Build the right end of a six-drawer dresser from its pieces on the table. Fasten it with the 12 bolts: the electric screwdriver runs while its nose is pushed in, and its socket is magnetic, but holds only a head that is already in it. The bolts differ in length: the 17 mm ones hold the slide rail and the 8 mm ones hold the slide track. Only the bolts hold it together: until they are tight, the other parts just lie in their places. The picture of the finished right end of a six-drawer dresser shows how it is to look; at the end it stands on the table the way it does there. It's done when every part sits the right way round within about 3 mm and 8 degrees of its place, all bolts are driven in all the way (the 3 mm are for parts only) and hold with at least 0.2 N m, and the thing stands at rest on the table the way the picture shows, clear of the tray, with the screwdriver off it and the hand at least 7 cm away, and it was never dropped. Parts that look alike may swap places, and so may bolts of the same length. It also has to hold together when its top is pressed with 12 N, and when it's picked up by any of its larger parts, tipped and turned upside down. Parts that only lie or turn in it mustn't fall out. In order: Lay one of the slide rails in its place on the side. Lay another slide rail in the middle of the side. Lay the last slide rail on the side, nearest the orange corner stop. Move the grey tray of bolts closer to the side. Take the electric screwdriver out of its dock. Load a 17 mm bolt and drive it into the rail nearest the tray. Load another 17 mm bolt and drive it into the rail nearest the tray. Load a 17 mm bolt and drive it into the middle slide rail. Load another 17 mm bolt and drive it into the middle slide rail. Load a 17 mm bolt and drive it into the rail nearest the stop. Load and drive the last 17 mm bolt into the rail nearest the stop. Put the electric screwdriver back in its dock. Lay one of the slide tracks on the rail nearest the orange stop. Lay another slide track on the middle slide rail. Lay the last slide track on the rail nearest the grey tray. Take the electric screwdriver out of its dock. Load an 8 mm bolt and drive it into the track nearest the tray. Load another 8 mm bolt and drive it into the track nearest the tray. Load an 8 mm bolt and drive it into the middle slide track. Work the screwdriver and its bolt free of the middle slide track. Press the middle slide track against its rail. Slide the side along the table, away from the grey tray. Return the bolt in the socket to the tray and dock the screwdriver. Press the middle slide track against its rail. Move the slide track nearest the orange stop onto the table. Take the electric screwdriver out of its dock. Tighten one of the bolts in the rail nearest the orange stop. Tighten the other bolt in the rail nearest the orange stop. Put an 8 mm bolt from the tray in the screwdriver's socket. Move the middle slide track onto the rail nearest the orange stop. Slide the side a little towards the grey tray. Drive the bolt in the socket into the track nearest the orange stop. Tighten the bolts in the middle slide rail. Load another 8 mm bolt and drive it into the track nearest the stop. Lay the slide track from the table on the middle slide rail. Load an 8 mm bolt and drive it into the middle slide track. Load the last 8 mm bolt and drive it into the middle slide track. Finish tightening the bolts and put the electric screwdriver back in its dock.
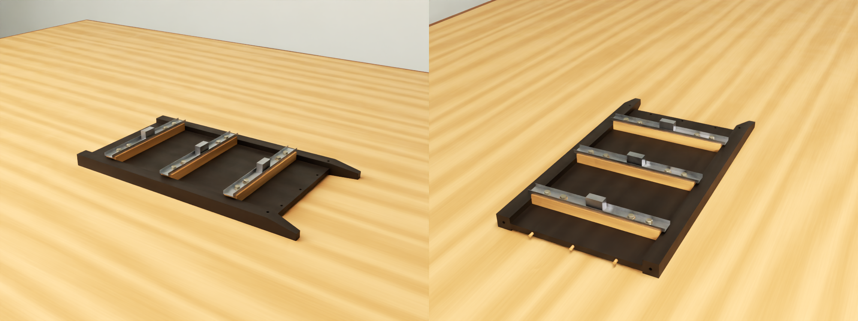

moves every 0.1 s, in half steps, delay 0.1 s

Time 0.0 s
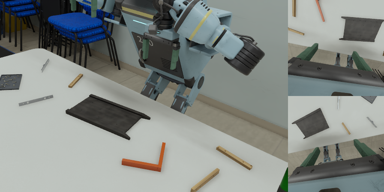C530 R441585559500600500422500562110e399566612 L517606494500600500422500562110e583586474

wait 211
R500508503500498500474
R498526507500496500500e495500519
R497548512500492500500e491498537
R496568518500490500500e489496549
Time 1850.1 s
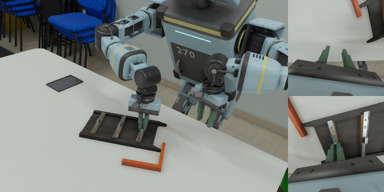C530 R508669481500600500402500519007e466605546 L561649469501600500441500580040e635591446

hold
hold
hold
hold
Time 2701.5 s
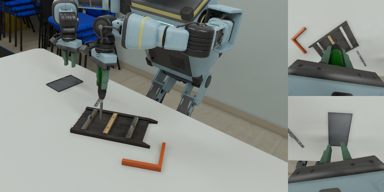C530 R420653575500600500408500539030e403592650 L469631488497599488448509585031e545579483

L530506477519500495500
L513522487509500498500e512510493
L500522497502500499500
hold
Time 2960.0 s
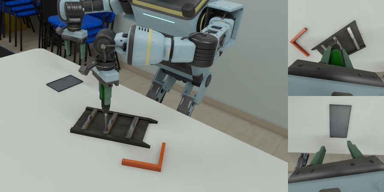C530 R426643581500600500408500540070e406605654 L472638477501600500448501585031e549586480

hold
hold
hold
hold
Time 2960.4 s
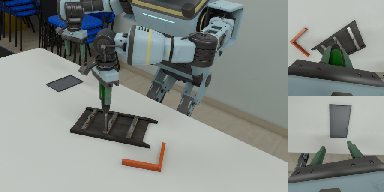C530 R426643581500600500408500540070e406605654 L472638477501600500448501585031e549586480

hold
hold
hold
hold
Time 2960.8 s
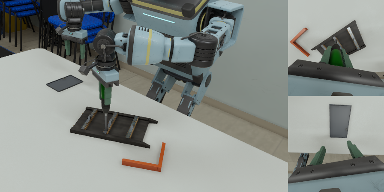C530 R426643581500600500408500540070e406605654 L472638477501600500448501585031e549586480

hold
hold
hold
hold
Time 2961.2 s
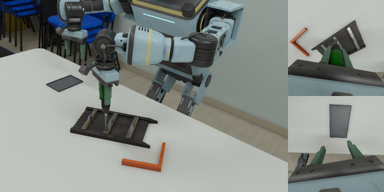C530 R426643581500600500408500540070e406605654 L472638477501600500448501585031e549586480

hold
hold
hold
hold
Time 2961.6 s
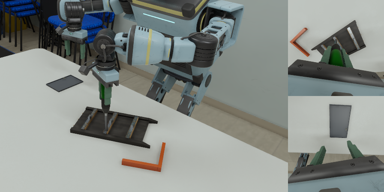C530 R426643581500600500408500540070e406605654 L472638477501600500448501585031e549586480

hold
hold
hold
hold
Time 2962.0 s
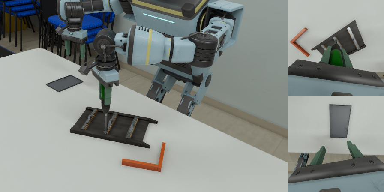C530 R426643581500600500408500540070e406605654 L472638477501600500448501585031e549586480

hold
hold
hold
hold
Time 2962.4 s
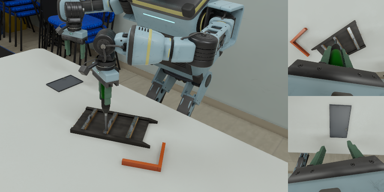C530 R426643581500600500408500540070e406605654 L472638477501600500448501585031e549586480

hold
hold
hold
hold
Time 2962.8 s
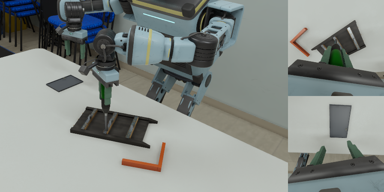C530 R426643581500600500408500540070e406605654 L472638477501600500448501585031e549586480

hold
hold
hold
hold
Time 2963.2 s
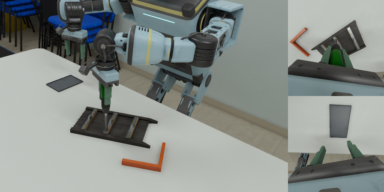C530 R426643581500600500408500540070e406605654 L472638477501600500448501585031e549586480

hold
hold
R500500500500500500460
R496502498500512500460
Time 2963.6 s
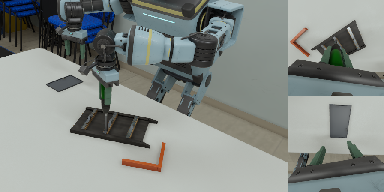C530 R426643581500600500408500540070e406605654 L472638477501600500448501585031e549586480

R491508495500528500460
R484514492500550500460
R477518493500568500471
R469520493500578500500
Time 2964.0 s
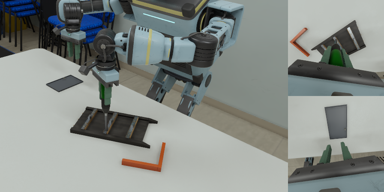C530 R424645580500600500418500558024e406606653 L472638477501600500448501585031e549586480

R471522495500582500500
R472522494500584500500
R471520492500584500500
R471522492500584500500
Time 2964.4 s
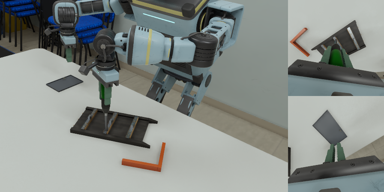C530 R418649579500600501466500594009e407608654 L472638477501600500448501585031e549586480

R471522492498584501500
R472522494498582501500
R472522494500580500500
R476518496500568500500
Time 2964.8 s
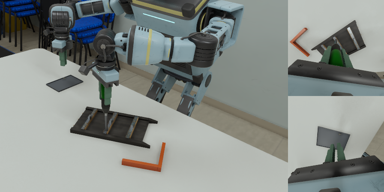C530 R412654577500600500527500596009e408610654 L472638477501600500448501585031e549586480

R483512498500552500500
R489506499500530500500
R494504499500512500500
hold
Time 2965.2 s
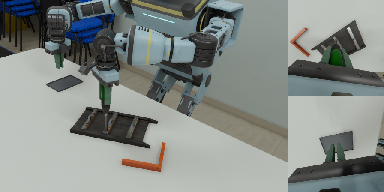C530 R408657577501600500562499578009e408612653 L472638477501600500448501585031e549586480

hold
hold
hold
hold
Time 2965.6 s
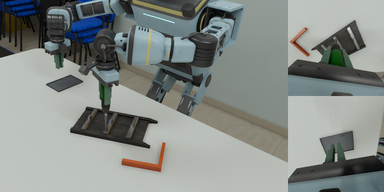C530 R408657577501600500563499578009e408612653 L472638477501600500448501585031e549586480

hold
hold
hold
hold
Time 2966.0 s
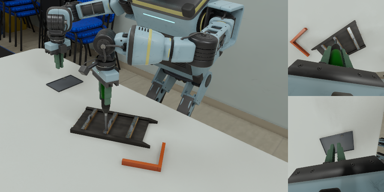C530 R408657577501600500563499578009e408612653 L472638477501600500448501585031e549586480

hold
hold
hold
hold
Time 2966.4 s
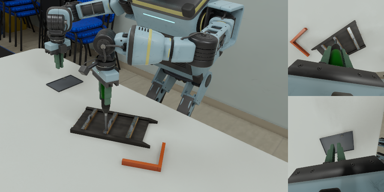C530 R408657577501600500563499578009e408612653 L472638477501600500448501585031e549586480

hold
hold
hold
hold
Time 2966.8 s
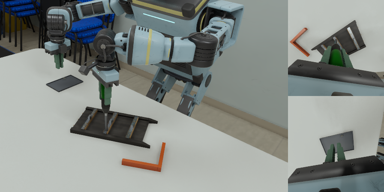C530 R408657577501600500563499578009e408612653 L472638477501600500448501585031e549586480

hold
hold
hold
hold
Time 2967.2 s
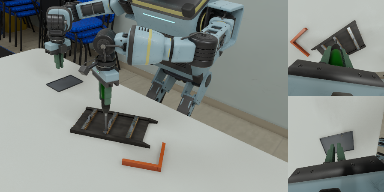C530 R408657577501600500563499578009e408612653 L472638477501600500448501585031e549586480

hold
hold
hold
hold
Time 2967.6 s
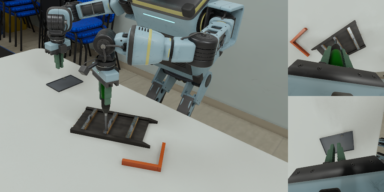C530 R408657577501600500563499578009e408612653 L472638477501600500448501585031e549586480

hold
hold
hold
hold
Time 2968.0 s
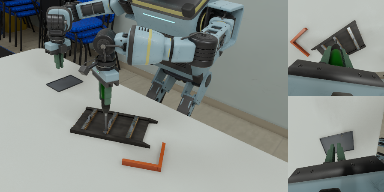C530 R408657577501600500563499578009e408612653 L472638477501600500448501585031e549586480

hold
hold
hold
hold
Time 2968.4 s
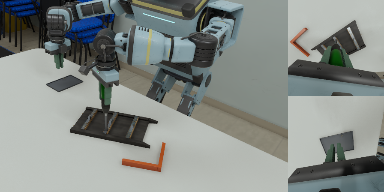C530 R408657577501600500563499578009e408612653 L472638477501600500448501585031e549586480

hold
hold
hold
hold
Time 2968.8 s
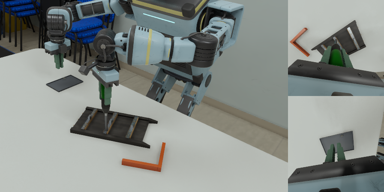C530 R408657577501600500563499578009e408612653 L472638477501600500448501585031e549586480

hold
hold
hold
hold
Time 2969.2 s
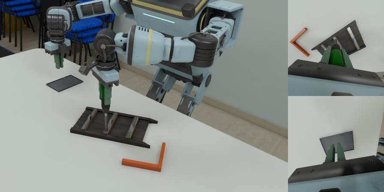C530 R408657577501600500563499578009e408612653 L472638477501600500448501585031e549586480

hold
hold
hold
hold
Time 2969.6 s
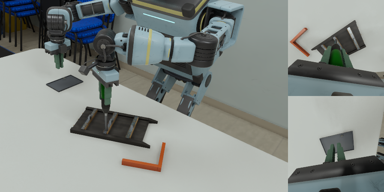C530 R408657577501600500563499578009e408612653 L472638477501600500448501585031e549586480

hold
hold
hold
hold
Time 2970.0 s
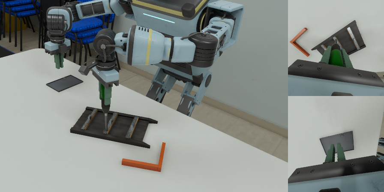C530 R408657577501600500563499578009e408612653 L472638477501600500448501585031e549586480

hold
hold
hold
hold
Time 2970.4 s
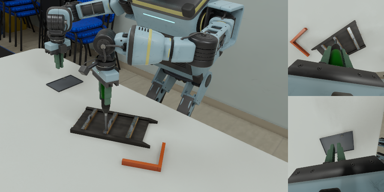C530 R408657577501600500563499578009e408612653 L472638477501600500448501585031e549586480

hold
hold
hold
hold
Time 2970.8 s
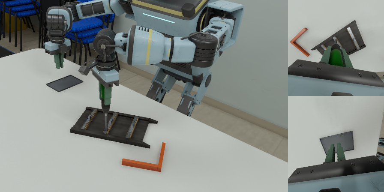C530 R408657577501600500563499578009e408612653 L472638477501600500448501585031e549586480

hold
hold
hold
hold
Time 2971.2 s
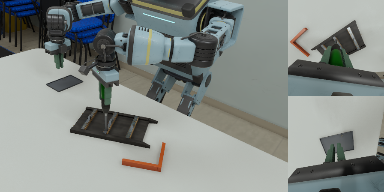C530 R408657577501600500563499578009e408612653 L472638477501600500448501585031e549586480

hold
hold
hold
hold
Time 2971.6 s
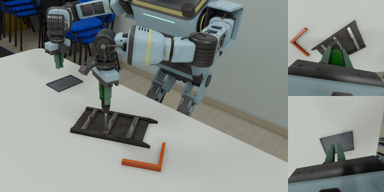C530 R408657577501600500563499578009e408612653 L472638477501600500448501585031e549586480

hold
hold
hold
hold
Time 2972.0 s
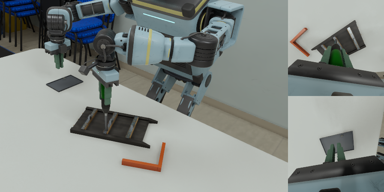C530 R408657577501600500563499578009e408612653 L472638477501600500448501585031e549586480

hold
hold
hold
hold
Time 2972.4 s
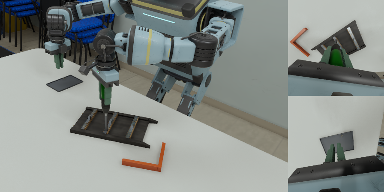C530 R408657577501600500563499578009e408612653 L472638477501600500448501585031e549586480

hold
hold
hold
hold
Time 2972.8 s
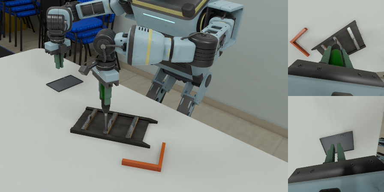C530 R408657577501600500563499578009e408612653 L472638477501600500448501585031e549586480

hold
hold
hold
hold
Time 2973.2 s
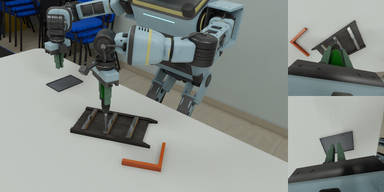C530 R408657577501600500563499578009e408612653 L472638477501600500448501585031e549586480

hold
hold
hold
hold
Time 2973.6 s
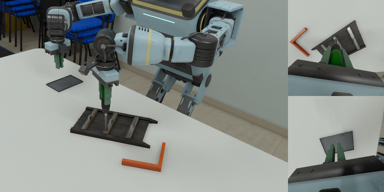C530 R408657577501600500563499578009e408612653 L472638477501600500448501585031e549586480

hold
hold
hold
hold
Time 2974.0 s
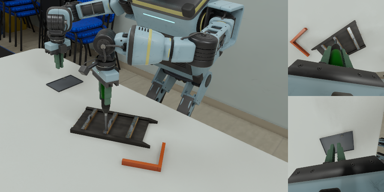C530 R408657577501600500563499578009e408612653 L472638477501600500448501585031e549586480

hold
hold
hold
hold
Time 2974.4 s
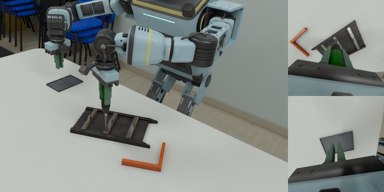C530 R408657577501600500563499578009e408612653 L472638477501600500448501585031e549586480

hold
hold
hold
hold
